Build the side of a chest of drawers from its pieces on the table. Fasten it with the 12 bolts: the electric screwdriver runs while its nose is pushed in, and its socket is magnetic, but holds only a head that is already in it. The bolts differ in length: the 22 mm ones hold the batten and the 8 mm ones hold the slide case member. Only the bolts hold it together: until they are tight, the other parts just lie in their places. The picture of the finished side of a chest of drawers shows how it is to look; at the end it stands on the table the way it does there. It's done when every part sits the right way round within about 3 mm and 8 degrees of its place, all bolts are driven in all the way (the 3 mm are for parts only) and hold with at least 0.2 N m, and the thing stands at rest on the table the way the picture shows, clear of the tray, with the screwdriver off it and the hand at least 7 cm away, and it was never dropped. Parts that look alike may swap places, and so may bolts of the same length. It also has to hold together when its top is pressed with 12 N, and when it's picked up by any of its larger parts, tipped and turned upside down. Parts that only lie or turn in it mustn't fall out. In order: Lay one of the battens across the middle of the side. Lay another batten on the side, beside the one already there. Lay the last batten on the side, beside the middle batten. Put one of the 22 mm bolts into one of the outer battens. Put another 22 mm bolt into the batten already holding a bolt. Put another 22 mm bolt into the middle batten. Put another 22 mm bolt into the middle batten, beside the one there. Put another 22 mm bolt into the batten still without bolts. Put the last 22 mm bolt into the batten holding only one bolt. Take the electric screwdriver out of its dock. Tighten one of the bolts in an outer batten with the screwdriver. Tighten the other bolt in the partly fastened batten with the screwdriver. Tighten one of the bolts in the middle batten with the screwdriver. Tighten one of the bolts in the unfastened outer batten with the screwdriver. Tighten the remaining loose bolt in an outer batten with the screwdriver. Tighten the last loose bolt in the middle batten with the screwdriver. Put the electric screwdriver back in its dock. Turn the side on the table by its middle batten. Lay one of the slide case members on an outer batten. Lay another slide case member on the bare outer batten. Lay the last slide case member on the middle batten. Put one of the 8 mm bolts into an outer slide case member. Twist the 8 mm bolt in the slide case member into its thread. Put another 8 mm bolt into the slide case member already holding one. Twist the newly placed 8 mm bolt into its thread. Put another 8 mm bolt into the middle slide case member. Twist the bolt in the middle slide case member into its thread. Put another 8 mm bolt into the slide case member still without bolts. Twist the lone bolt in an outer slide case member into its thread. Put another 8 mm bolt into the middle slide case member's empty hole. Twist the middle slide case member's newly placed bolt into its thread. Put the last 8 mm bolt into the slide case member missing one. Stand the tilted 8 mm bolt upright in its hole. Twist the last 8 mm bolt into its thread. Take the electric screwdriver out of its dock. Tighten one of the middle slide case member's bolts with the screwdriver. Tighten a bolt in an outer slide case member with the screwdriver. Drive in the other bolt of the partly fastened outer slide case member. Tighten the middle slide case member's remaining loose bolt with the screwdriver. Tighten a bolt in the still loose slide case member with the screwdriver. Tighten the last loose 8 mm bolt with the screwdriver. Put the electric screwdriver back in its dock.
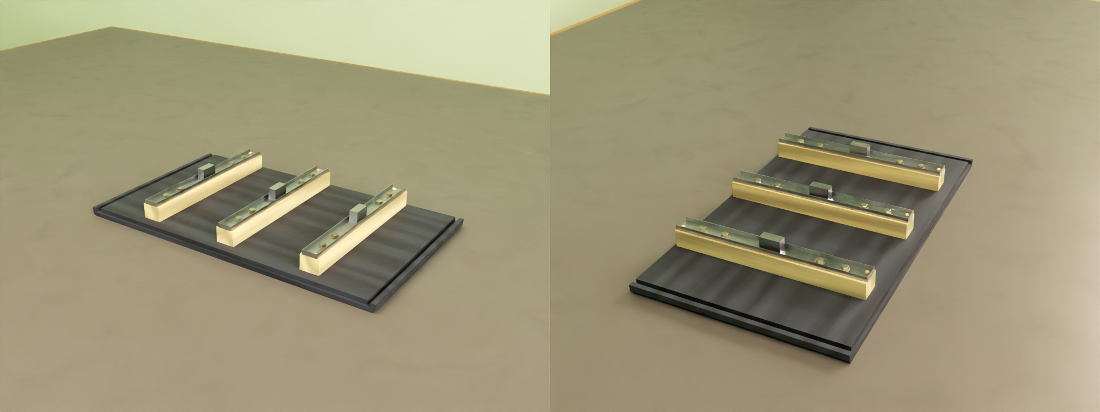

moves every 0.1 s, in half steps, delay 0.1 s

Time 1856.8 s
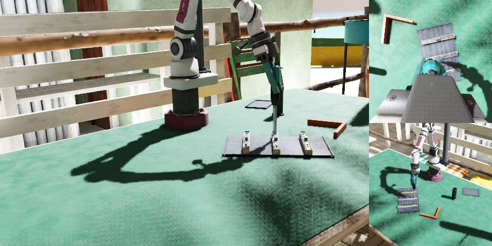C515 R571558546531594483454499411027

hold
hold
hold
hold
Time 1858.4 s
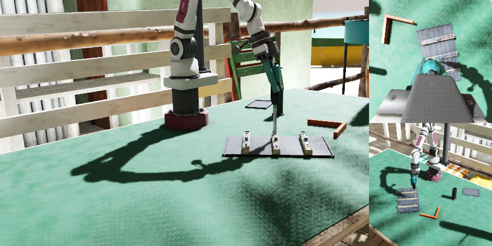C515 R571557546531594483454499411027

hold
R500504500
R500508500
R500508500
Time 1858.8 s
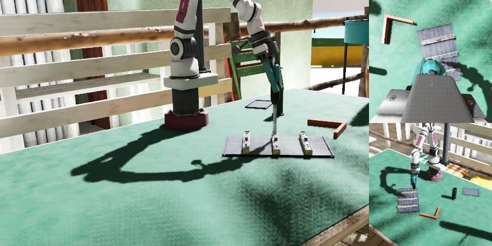C515 R571557546531594483454499411027

R500508500
R500510500
hold
hold
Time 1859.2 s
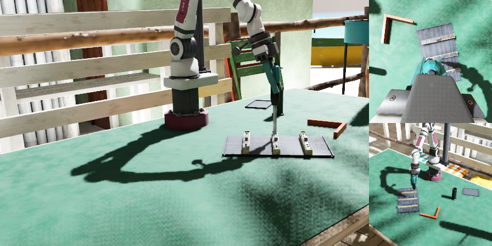C515 R571558546531594483454499411027

hold
hold
hold
hold
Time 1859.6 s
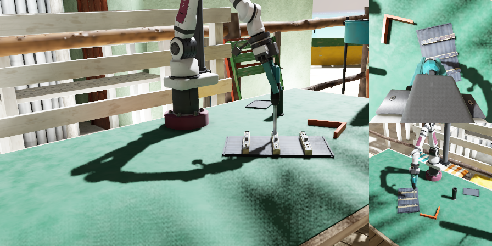C515 R571558546531594483454499411027

hold
hold
hold
hold
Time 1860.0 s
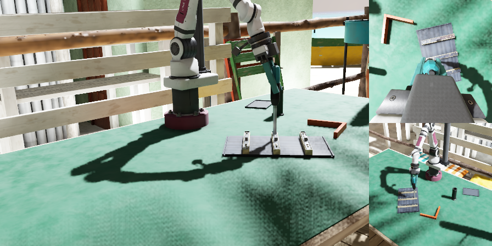C515 R571558546531594483454499411027

hold
hold
hold
hold
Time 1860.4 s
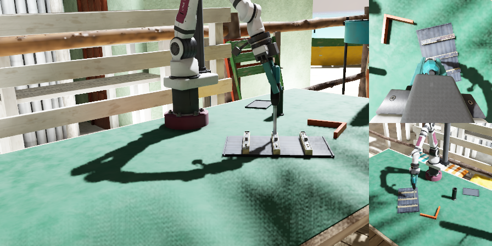C515 R571558546531594483454499411027

hold
hold
hold
hold
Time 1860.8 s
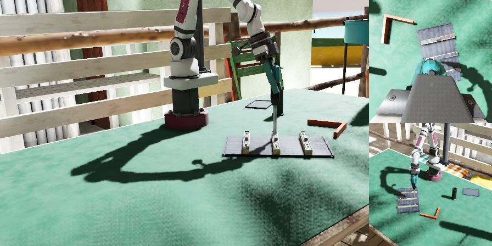C515 R571558546531594483454499411027

hold
hold
hold
hold
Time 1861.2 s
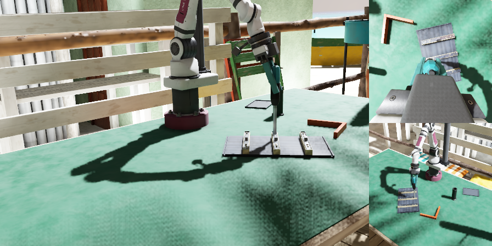C515 R571558546531594483454499411027

hold
hold
hold
R500506498502500500500
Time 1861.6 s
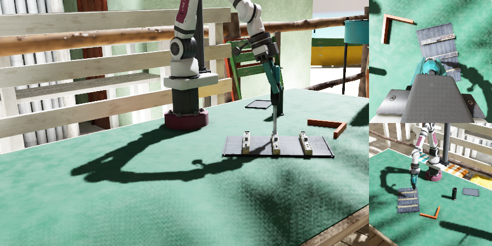C515 R571558546531594483454499411027

R500500496504500500500
R499498490506500497500
R498500484510502497500
R498502478514502497500
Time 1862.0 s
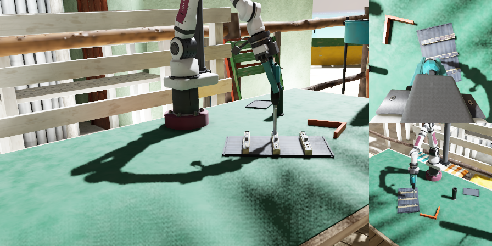C515 R571557544532594487454503411027

R497504472518500496500
R498506466520500496500
R498506464519502494500
R496508464519502494500
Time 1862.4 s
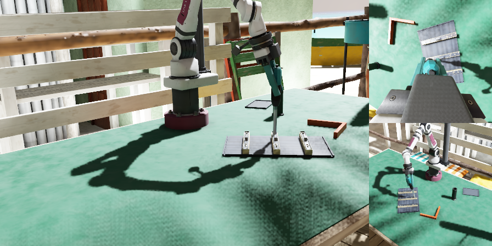C515 R570558538533594503454519413027

R496510466519502494500
R495512468517502494500
R497510472513502495500
R497510476510502495500
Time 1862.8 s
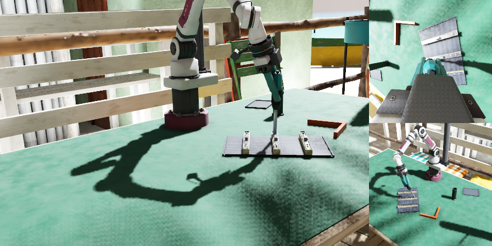C515 R569560532537591521455537419027

R498506482504502498500
R501504488500502498500
R501504494500500498500
hold
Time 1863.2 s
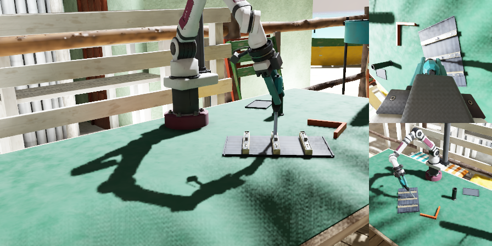C515 R569561529538589526455542421027

hold
hold
hold
hold
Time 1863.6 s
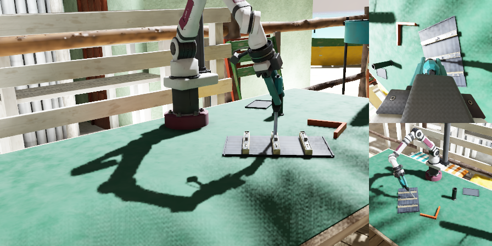C515 R568561529538589527455543421027

hold
hold
hold
hold
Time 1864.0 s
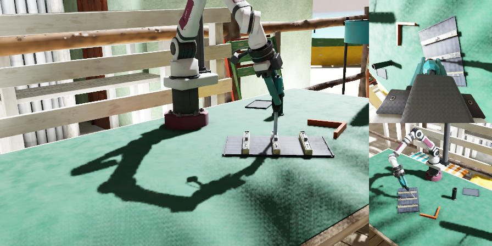C515 R569561529538589527455543421027

hold
hold
hold
hold
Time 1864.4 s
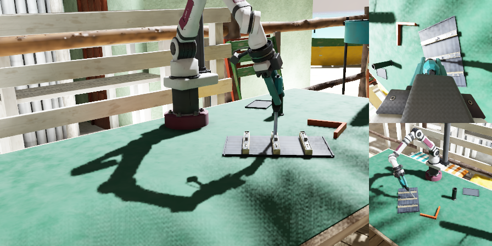C515 R569561529538589527455543421027

hold
hold
hold
hold
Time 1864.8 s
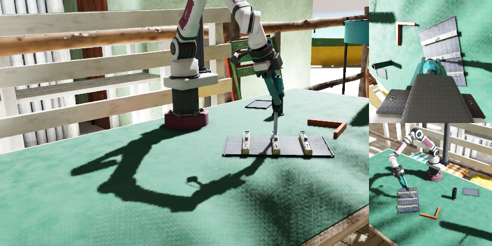C515 R569561529538589527455543421027

hold
hold
hold
hold
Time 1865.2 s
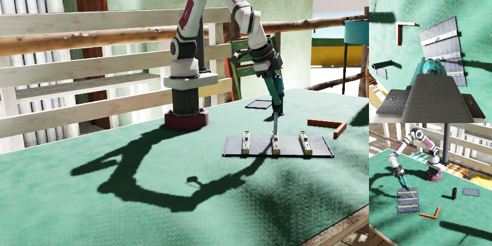C515 R568561529538589527455543421027

hold
hold
hold
hold
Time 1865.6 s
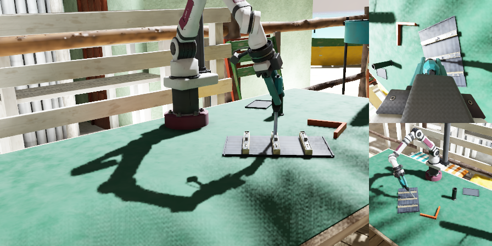C515 R568561529538589527455543421027

hold
hold
hold
hold
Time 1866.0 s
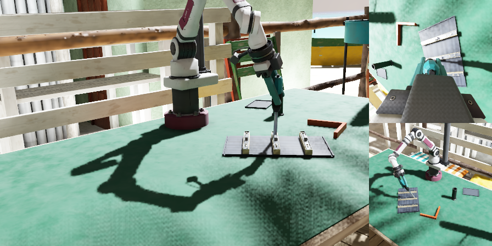C515 R568561529538589526455543421027

hold
hold
hold
hold
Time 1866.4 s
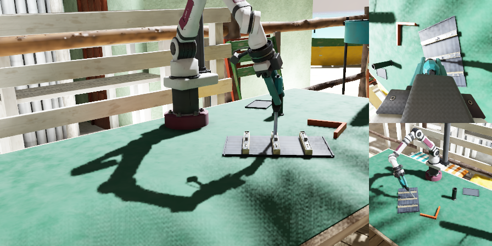C515 R569561529538589526455543421027

hold
hold
hold
hold
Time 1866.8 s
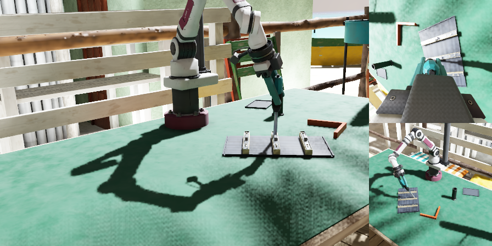C515 R569561529538589526455543421027

hold
hold
hold
hold
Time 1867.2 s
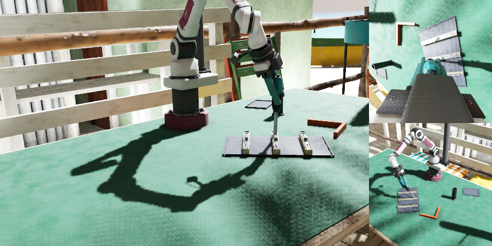C515 R569561529538589526455543421027

hold
hold
hold
hold
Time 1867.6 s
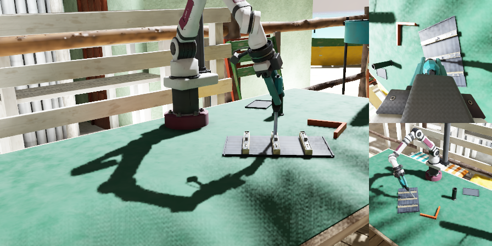C515 R569561529538589526455543421027

hold
hold
hold
hold
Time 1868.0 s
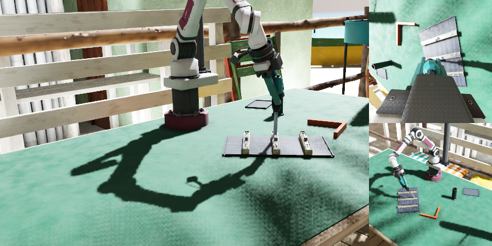C515 R569561529538589526455543421027

hold
hold
hold
hold
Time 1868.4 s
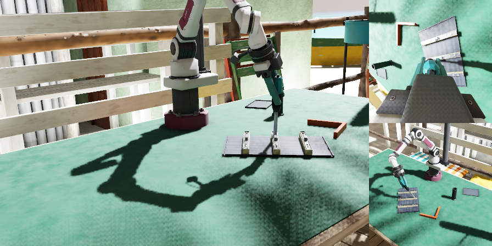C515 R568561529538589526455543421027

hold
hold
hold
hold
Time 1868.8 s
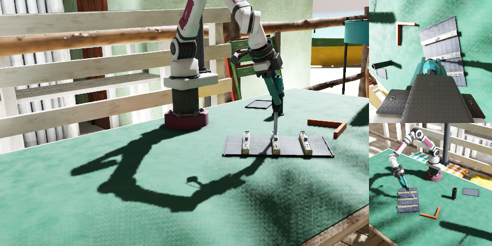C515 R568561529538589526455543421027

hold
hold
hold
hold
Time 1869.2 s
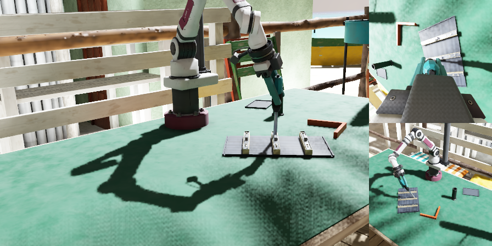C515 R568561529538589526455543421027

hold
hold
hold
hold
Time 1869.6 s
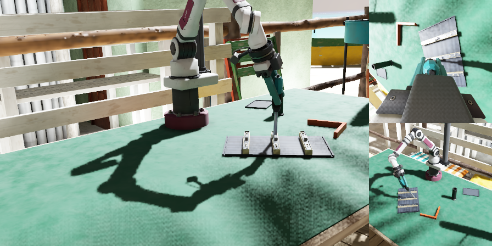C515 R568561529538589526455543421027

hold
hold
hold
hold
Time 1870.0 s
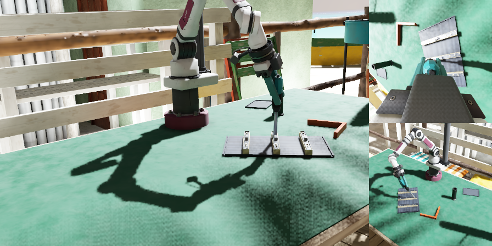C515 R568561529538589526455543421027

hold
hold
hold
hold
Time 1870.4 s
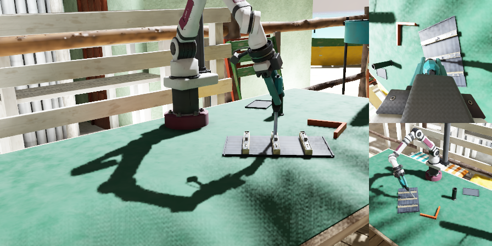C515 R568561529538589526455543421027

hold
hold
hold
hold
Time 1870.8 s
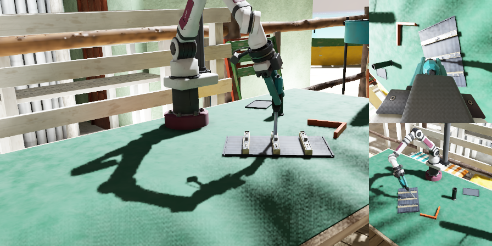C515 R568561529538589526455543421027

hold
hold
hold
hold
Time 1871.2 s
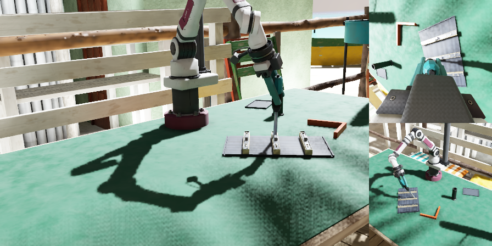C515 R568561529538589526455543421027

hold
hold
hold
hold
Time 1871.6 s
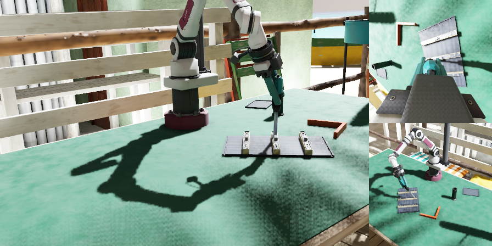C515 R568561529538589526455543421027

hold
hold
hold
hold
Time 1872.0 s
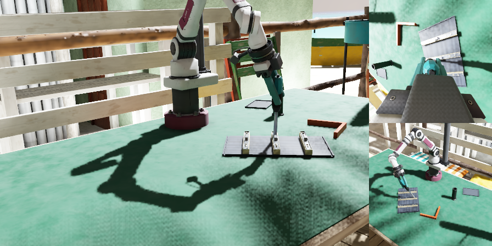C515 R569561529538589526455543421027

hold
hold
hold
hold
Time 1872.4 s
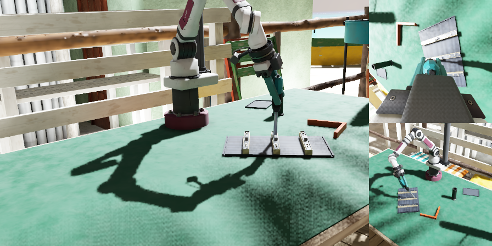C515 R569561529538589526455543421027

R500500500
R496488500494502501500
R490476503490504501500
R476468519482506504500
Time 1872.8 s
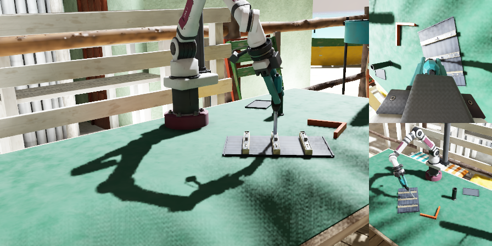C515 R568560529538589524455541421027

R460466538475508507500
R448470558467512510500
R443478568463514512500
R447484564465514512500
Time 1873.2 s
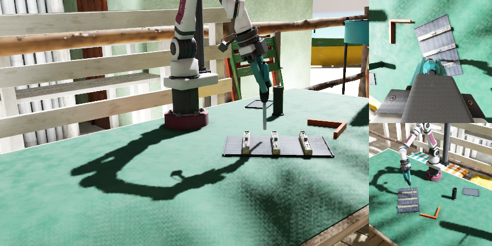C515 R561554536536593504448524418027

R453492553471512509500
R470502537481508506500
R484510520490504505500
R493508509
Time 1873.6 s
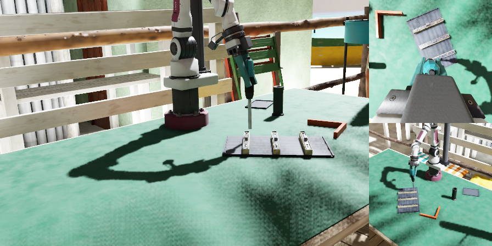C515 R551553548529593479440501420027

hold
hold
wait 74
R500500500
R496504500
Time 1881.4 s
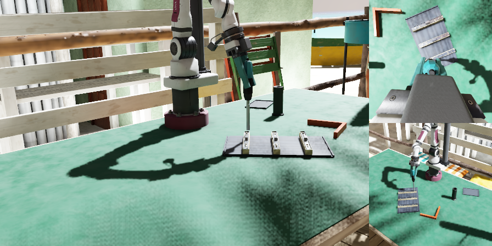C515 R550554548528593478440500420027

R494510501
R494512501
R496510500
R498508502
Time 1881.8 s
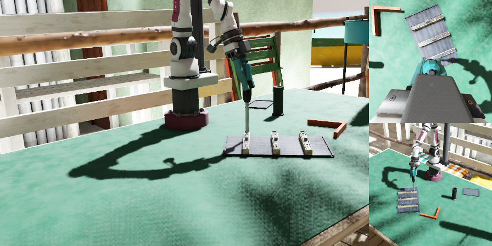C515 R549555548528593478440500420027

R500510502
R500508500
R500506500
hold
